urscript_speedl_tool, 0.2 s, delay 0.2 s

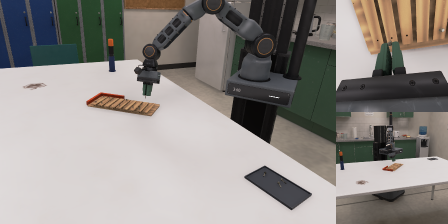R -84 407 1113, -9 94 -32, -96 0 28, 6. Base. Camera 469, 1 41 91, 100 -3 0

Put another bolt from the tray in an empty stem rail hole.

speedl(in_tool([-0.005, 0.000, 0.018, 0.00, 0.00, 0.00]), a=5)
rq_move(255)
set_base([0.000, 0.000, 0.00])
